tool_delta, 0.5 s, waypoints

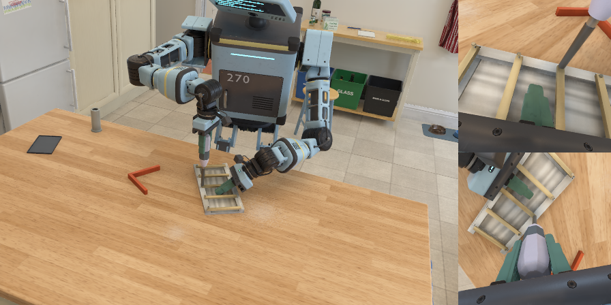R -25 723 1326, 0 100 0, -42 0 -91, 33. L 36 886 1301, -78 61 -17, -21 0 98, 0. Base. Camera 1665, 4 48 87, 100 -8 0

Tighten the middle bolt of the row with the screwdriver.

R500500504500500500467 L495500502499498501500 B500500500
